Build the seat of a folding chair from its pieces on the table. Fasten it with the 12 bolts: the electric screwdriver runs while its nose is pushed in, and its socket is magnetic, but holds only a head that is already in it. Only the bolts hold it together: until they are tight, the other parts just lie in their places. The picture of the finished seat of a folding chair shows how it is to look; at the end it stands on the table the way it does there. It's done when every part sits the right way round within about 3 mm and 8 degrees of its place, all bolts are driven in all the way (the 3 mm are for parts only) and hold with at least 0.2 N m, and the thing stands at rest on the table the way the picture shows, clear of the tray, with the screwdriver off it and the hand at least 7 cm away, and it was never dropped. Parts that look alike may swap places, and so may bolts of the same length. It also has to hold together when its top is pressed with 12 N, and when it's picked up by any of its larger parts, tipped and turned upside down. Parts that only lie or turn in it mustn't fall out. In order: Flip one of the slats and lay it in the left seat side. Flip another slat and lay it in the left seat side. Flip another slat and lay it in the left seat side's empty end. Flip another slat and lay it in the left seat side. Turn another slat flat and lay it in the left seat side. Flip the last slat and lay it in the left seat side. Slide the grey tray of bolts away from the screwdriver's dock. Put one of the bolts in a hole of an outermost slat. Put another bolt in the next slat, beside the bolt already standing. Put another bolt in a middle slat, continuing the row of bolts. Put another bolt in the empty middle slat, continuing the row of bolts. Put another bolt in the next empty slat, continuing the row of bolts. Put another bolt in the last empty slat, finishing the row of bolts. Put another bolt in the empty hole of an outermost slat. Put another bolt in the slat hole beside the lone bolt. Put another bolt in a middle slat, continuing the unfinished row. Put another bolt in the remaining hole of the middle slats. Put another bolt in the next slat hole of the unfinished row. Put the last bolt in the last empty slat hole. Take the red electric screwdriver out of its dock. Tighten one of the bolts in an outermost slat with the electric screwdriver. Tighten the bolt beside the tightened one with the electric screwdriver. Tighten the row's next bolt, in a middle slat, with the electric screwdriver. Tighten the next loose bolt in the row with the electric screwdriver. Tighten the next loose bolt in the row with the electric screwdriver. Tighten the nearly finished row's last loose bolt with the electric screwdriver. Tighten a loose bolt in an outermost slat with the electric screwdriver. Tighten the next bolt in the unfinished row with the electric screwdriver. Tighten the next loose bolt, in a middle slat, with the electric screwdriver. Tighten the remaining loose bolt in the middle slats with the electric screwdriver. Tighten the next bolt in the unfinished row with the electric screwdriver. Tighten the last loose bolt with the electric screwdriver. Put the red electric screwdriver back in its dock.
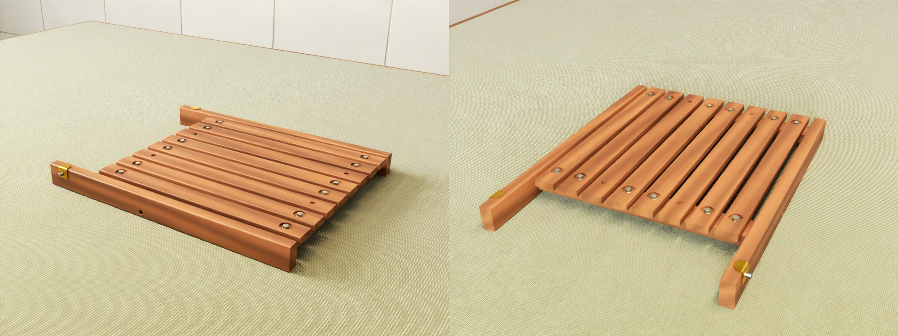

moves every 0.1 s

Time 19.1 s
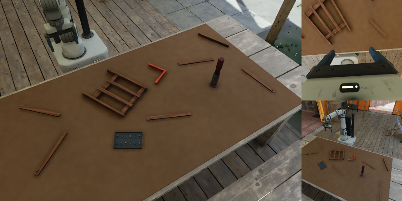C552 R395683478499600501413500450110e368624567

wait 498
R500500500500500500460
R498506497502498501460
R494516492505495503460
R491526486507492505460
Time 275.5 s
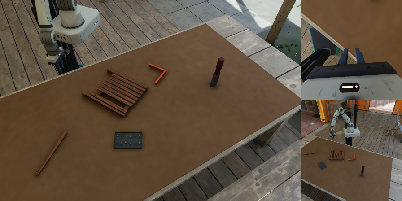C552 R362748503500600501479501402024e364612558

R506499506500499500500 B501497401
R503496508 B504492400
R503504493 B502493401
R504501499 B499498407
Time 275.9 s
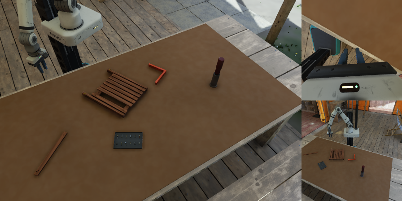C552 R336747505500600501456501410024e350612556

R503495508499499500500 B499494405
R501502496 B501491407
R503504493501499500500 B498496415
R507495506499499500500 B498495413
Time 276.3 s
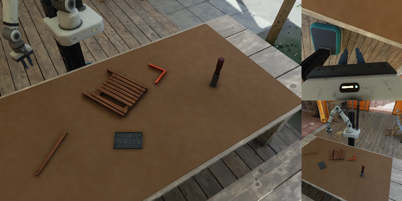C552 R315747511500600501440501420024e337612558

R505499498 B500491418
R503505491501498500500 B497495425
R508497502499498500500 B497495426
R507498499499498500500 B498491431
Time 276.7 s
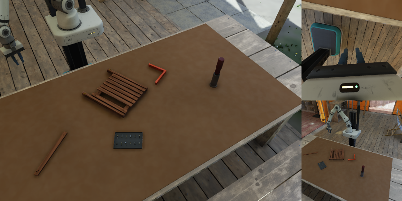C552 R297746518500600500427500431024e328611560

R503503492501498500500 B497493434
R507500498500498500500 B497493438
R507498499499498500500 B498492444
R505502493500498500500 B499492450
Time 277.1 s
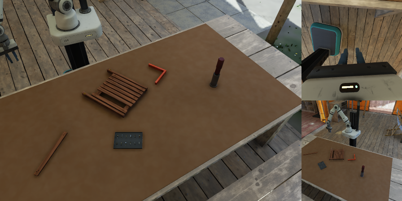C552 R288747522500600500422500438024e322611563

R508500494501497500500 B499492456
R511498496500497500500 B501492463
R510501491500497500500 B501492472
R511501491500497500500 B501492480
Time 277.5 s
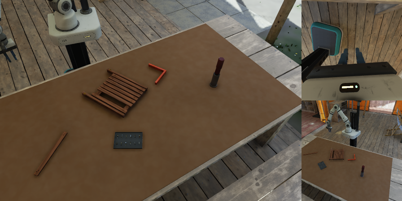C552 R285747524500600500420500440024e320611564

R513499492500496500500
R512500492500496500500
R509500494
R506499497500499500500
